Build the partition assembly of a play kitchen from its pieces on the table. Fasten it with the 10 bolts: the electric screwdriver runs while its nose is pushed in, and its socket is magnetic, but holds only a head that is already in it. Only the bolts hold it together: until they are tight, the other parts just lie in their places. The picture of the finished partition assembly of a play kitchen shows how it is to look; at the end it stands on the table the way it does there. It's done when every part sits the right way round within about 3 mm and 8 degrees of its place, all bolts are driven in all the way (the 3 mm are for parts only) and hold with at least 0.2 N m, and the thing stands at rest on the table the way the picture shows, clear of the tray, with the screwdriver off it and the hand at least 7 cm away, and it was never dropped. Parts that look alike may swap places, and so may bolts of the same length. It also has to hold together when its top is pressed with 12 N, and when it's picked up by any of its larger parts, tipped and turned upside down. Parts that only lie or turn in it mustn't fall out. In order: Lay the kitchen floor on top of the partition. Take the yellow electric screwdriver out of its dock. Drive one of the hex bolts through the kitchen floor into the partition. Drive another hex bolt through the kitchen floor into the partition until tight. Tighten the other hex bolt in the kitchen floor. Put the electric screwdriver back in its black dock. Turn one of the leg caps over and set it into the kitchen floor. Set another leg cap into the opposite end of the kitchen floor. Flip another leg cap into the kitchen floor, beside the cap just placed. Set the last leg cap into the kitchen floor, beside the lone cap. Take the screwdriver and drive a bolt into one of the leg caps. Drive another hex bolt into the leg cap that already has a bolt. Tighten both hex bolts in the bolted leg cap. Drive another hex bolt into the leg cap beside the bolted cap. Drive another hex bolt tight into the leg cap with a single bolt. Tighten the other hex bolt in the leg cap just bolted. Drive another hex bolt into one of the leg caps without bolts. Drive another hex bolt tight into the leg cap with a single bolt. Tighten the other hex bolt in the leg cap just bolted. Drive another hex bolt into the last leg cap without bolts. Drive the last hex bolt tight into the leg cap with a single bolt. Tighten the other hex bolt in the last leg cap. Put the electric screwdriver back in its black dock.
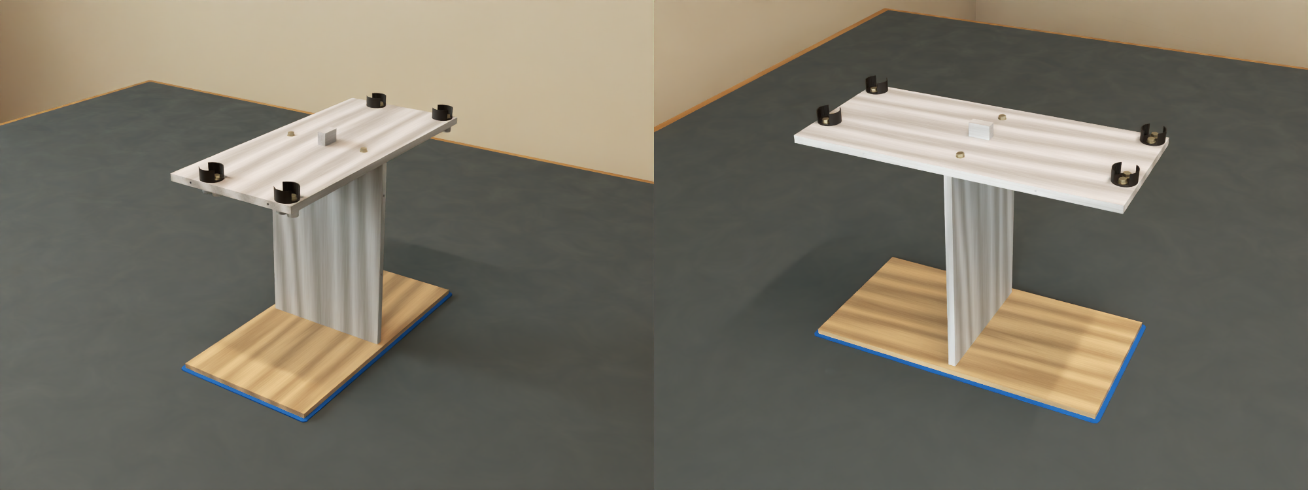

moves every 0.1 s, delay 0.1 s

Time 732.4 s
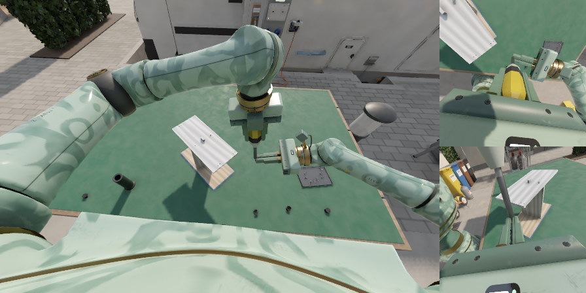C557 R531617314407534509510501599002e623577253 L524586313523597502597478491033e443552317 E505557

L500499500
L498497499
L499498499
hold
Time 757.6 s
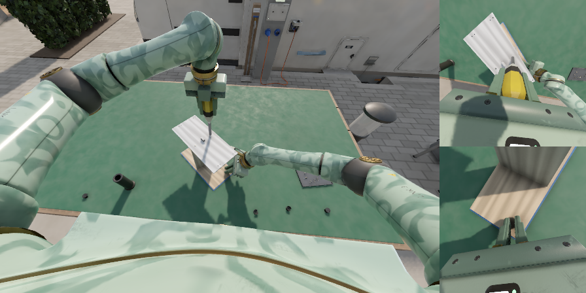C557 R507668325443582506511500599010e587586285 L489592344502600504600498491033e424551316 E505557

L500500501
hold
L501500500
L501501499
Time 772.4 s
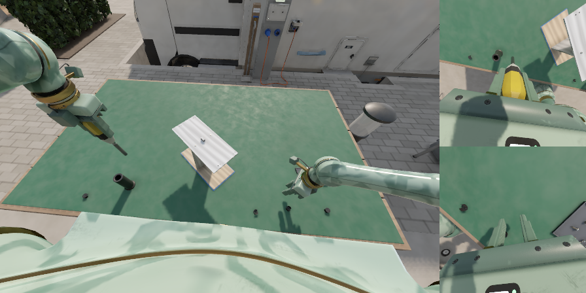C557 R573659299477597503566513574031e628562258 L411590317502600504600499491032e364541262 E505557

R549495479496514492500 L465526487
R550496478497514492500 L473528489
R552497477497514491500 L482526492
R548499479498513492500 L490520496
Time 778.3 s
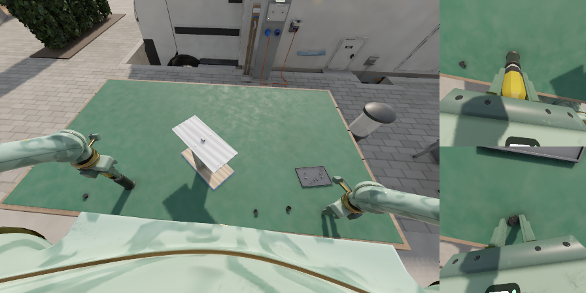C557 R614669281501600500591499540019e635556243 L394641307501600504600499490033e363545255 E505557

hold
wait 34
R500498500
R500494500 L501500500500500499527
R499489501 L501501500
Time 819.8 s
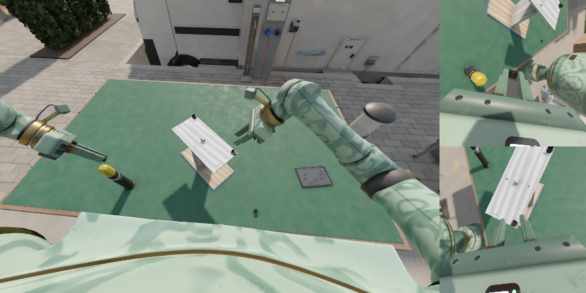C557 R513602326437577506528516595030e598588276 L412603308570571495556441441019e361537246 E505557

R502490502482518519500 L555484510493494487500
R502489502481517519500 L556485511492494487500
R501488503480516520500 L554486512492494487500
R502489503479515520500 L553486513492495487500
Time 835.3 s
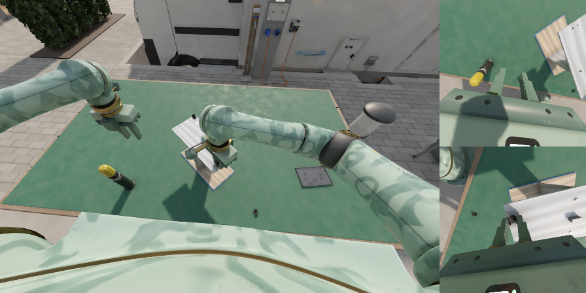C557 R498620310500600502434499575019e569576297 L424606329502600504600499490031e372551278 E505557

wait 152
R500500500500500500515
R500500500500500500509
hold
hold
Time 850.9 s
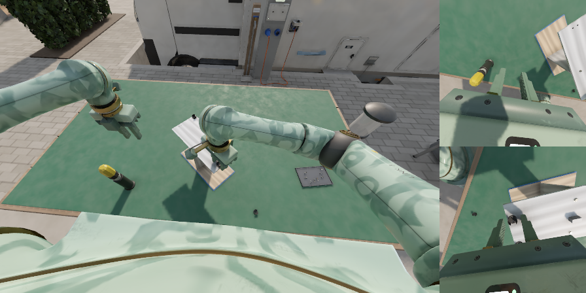C557 R498620310500600501434499575028e569576297 L424606329502600503600499490031e372551278 E505557

R500498499
R501494499
R501489499
R504485500500503500500
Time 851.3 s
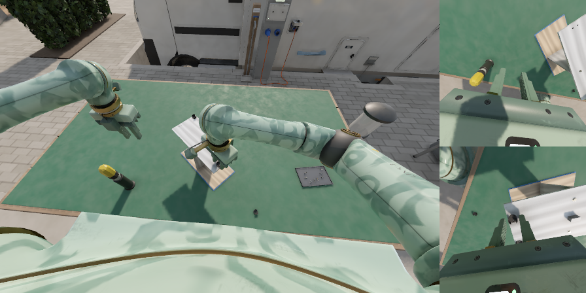C557 R498618310500600502434498575028e569574298 L424606329502600504600499490031e372551278 E505557

R508482501500507500500e507488505
R517484502500513500500
R526488502500520500500
R535493501500526500500
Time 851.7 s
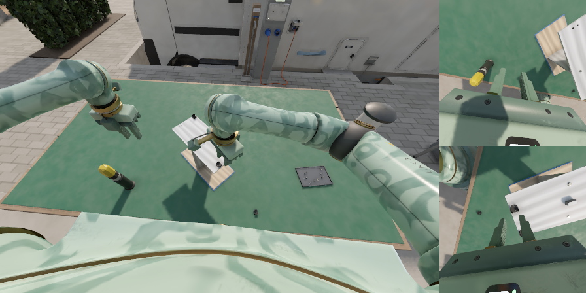C557 R505612311500600502449498586028e576568299 L424606329502600503600499490031e372551278 E505557

R541495500500530500500
R543497500499532500500
R543499501499532499500e539492486
R542499502499532499500
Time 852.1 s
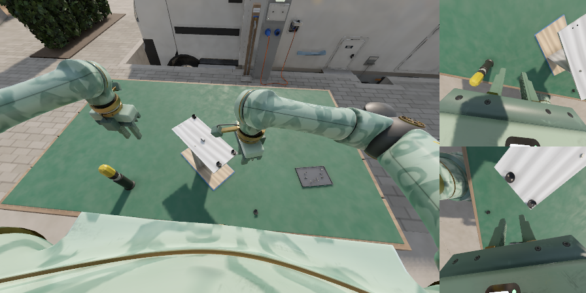C557 R522610312500600502492498600028e593564295 L424606329502600504600498490031e372551278 E505557

R542497502499532500500
R542496502500532500500
R542495503500532500500
R542495504500532499500
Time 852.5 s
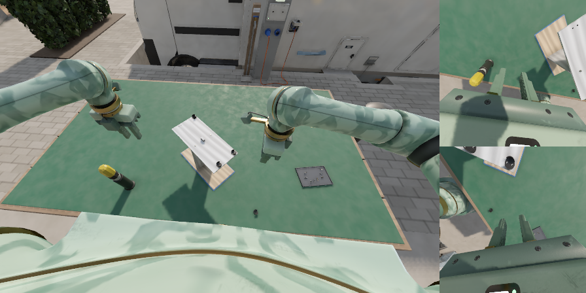C557 R540609313501600502538498593028e608559287 L424606329502600504600498490031e372551278 E505557

R542494503499532499500e529490476
R542495501499532500500
R543495500500532500500
R542496501500532499500
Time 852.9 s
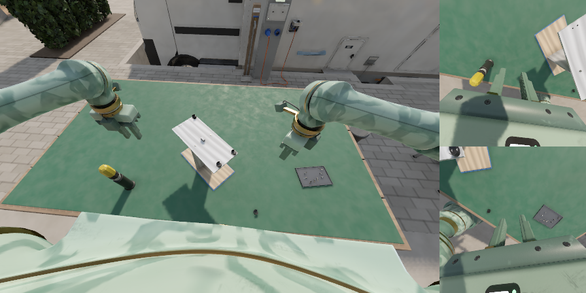C557 R556607314501600500572499570028e617556279 L424607329502600504600499490031e372551278 E505557

R541497504500532499500
R540499504500532500500
R541499503500532500500
R540499501500530500500
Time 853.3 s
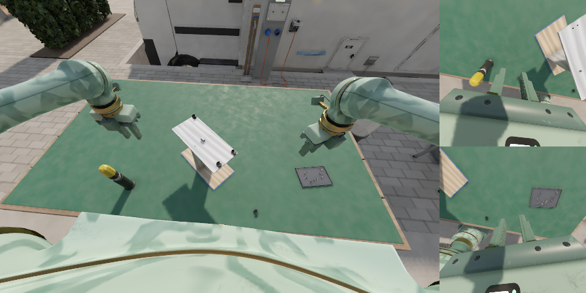C557 R576606315501600500597499524028e628550265 L424607329502600503600499490031e372551278 E505557

R538498501500527500500
R529498501500521500500
R519498501500514499500
R510498500500507499500
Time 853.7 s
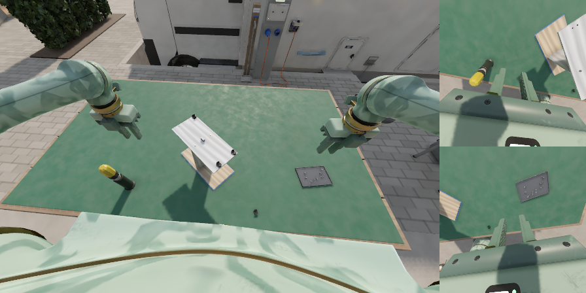C557 R588606316501600499600499492028e632548258 L424606329502600504600499490031e372551278 E505557

hold
hold
R500500500500500500500
hold
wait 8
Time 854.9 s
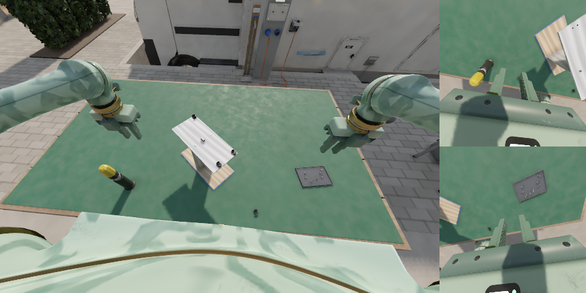C557 R589606316501600499599498490028e632548257 L424606329502600504600499490031e372551278 E505557

hold
B500498500
B500489500
B500476500
B500465501
B501459501
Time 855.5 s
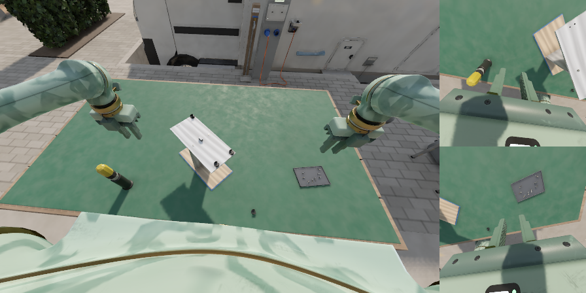C557 R590605315502600499599498490028e635548257 L424607329502600503599498490031e375551278 E505557

B501458501
B500463500
B500473500
B500487500
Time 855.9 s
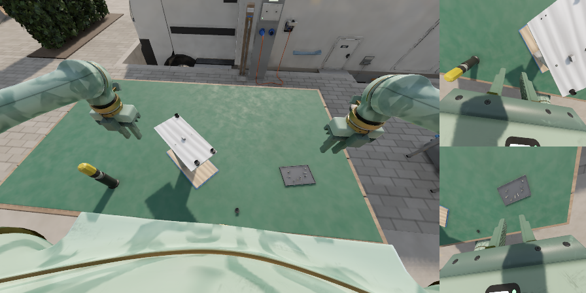C557 R589606315501600499599499490028e631548257 L423606329502600503600499490031e371551278 E505557

hold
hold
R498499500
hold
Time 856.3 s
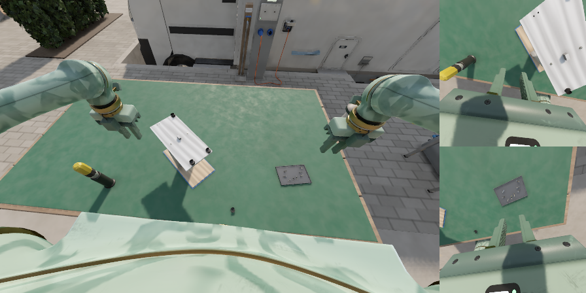C557 R590605315502600499599498490028e633548257 L424607329502600503600498490031e373551278 E505557

hold
hold
hold
hold
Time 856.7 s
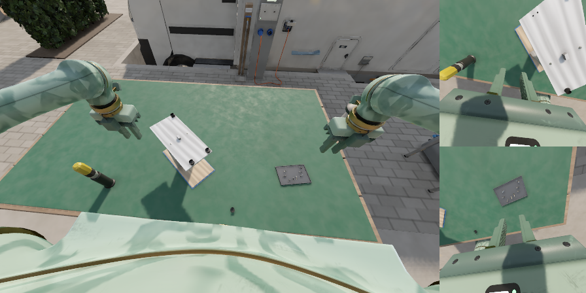C557 R589606316501600499599498490028e632548258 L424607329502600504600499490031e372551278 E505557

hold
hold
hold
hold
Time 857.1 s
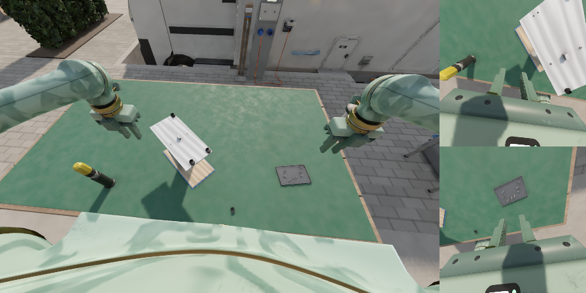C557 R589606316501600499599498490028e632548258 L424606329502600504600499490031e372551278 E505557

hold
hold
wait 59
L504499497500502500500
L510498494500505500500
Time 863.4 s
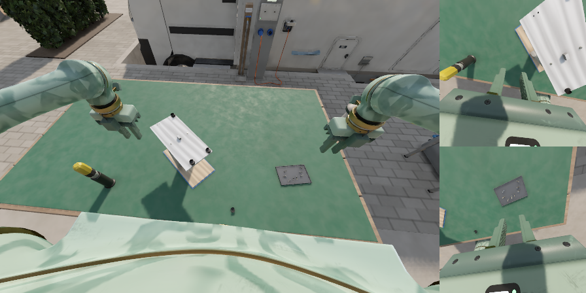C557 R589606316501600499599498490028e632548258 L424606329502600504599499490031e372551278 E505557

L521496488500510500500
L531495483500515500500
L540496479500520500500
L545497476500522500500
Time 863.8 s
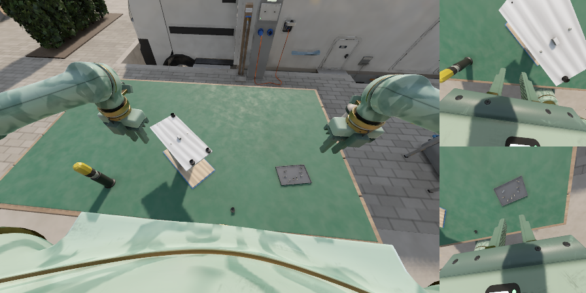C557 R589606316501600499599498490028e632548258 L434605324502600503596499473031e374552281 E505557

L546500474500523500500
L546502473500524500500
L546504475499524500500
L546506476499523499500
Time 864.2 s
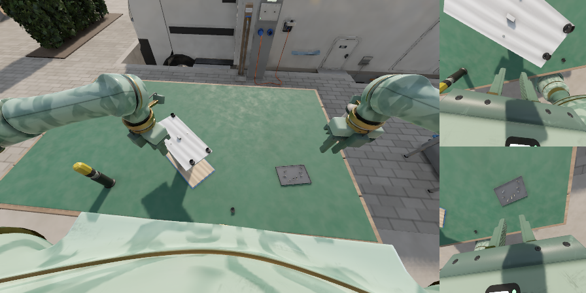C557 R589606316502600499599498490028e632548258 L456606312503600502579499439031e386557294 E505557

L546509476500523499500
L545511475500524500500e541520523
L543514474500524500500
L541517474500523499500
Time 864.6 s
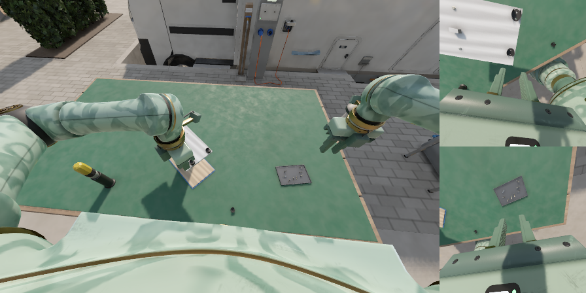C557 R589606316502600499599498490028e632548258 L472610303503600501557499418031e398562302 E505557

L541521474500521499500
L542524474500519500500e547529505
L541528477500515500500
L539531481500511499500
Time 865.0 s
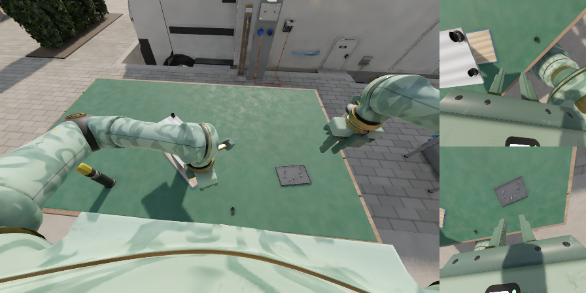C557 R589606316502600499599498490028e632548258 L490619292503600500531499405031e417572307 E505557

L535536483500506499500
L531540483500503499500e529536479
L527544485
L523545487
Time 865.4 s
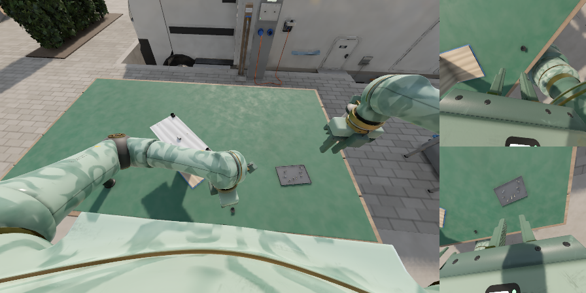C557 R589606316502600499599498490028e632548258 L504635285503600499522499403031e433586302 E505557

L518545490
L513544491
L508539494
L505532496
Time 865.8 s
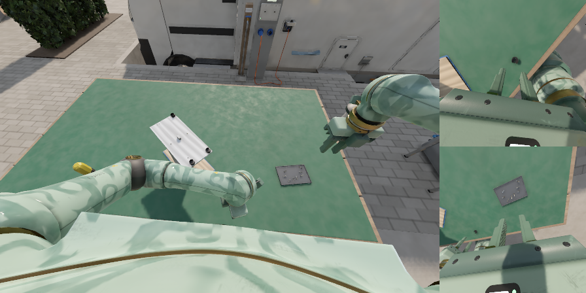C557 R589606316501600499599498490028e632548258 L512653281503600499522499403031e439597292 E505557

L502521499
L500511500
L499505500
hold
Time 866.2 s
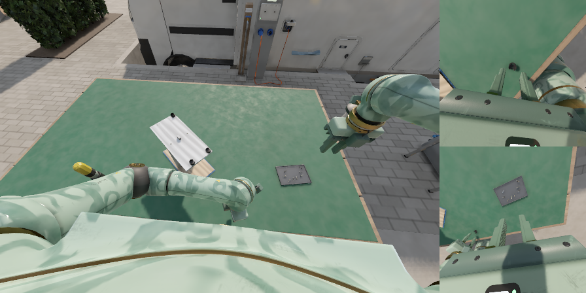C557 R589606316501600499599498490028e632548258 L513661280504600500522499403031e441600287 E505557

hold
hold
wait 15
L500501500500500500497
L500505500
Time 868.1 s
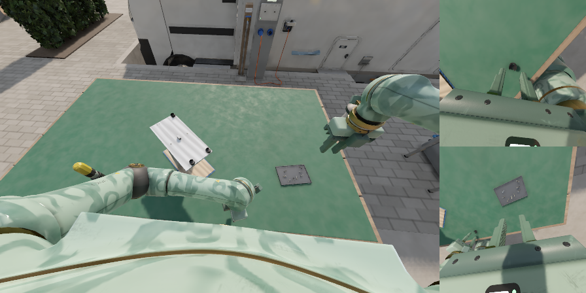C557 R589606316501600499599498490028e632548258 L513661280504600500523499403029e440601287 E505557

L500509500
L500514500
L501517500
L500516500500501500500
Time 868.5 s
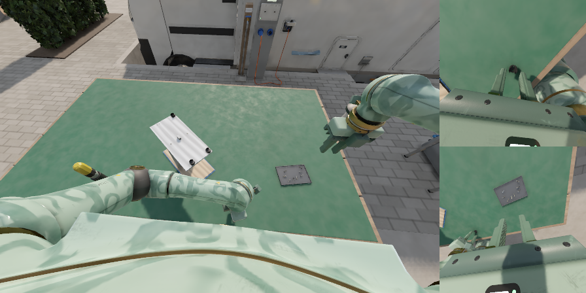C557 R589606316501600499599498490028e632548258 L513667280504600500523499403028e441602285 E505557

L499512500
L499507500
L500503499
L500501499
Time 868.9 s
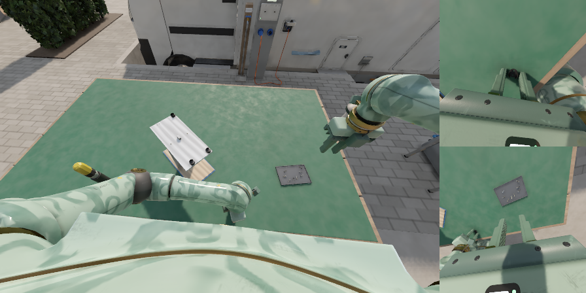C557 R589606316501600499599498490028e632548258 L513670280504600499522499402028e441603284 E505557

hold
hold
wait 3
L500500500500500500472
hold
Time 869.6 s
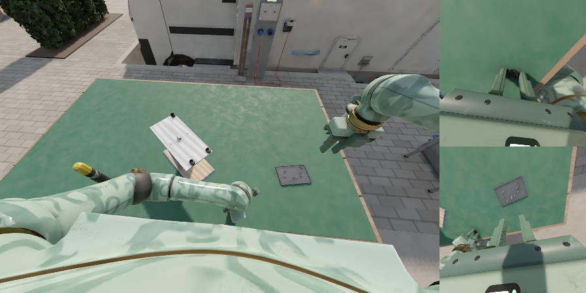C557 R589606316501600499599498490028e632548258 L513671280504600500522499402019e441603284 E505557

hold
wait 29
R499504500500503500500 L500497500
R498510500500507500482 L500493500
R497520500500513500500 L499486500500501500500
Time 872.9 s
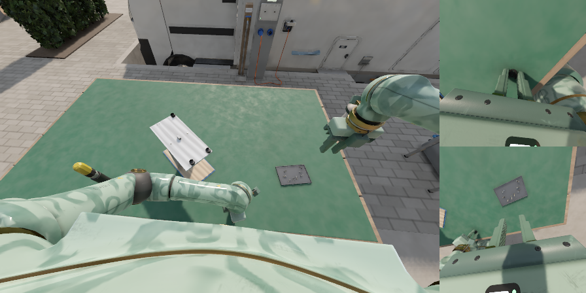C557 R589606316501600499599498488028e632548258 L513670280504600500522499402019e441603284 E505557

R495529500500519500500 L499478500500504500500
R492537501500525500500 L497469502500510500500
R490542502501529500500 L495461504500515500500
R488545503501531500500 L490456510500521501500
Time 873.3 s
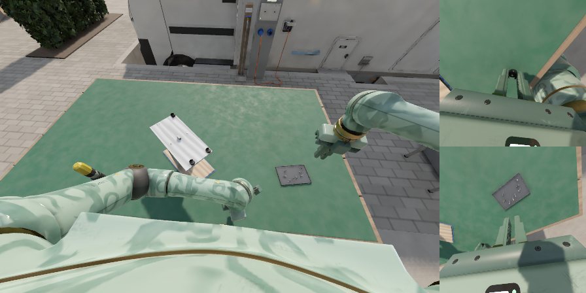C557 R587618316501600498593498463009e630552260 L512661281504600500515499401019e440600288 E505557

R489545503501531500500 L486453514500525501500
R490545503500531500500 L483454518499527501500
R491545502501531500500 L481458520499528501500e484474522
R491545501501530500500 L479462522500528501500
